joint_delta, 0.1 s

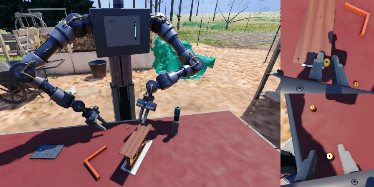R joints 42 52 -117 105 5 -12 -142, 297 -207 43, 19 61 -77, 95 -30 0, 44. L joints 46 27 -91 107 -20 -49 -106, 445 8 143, 43 -47 -77, -74 -68 0, 17. Torso joints 906. Base. Camera 1040 -177 665, -84 26 -48, 30 95 -2

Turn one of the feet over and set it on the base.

L500501500500500500500515 B500500500
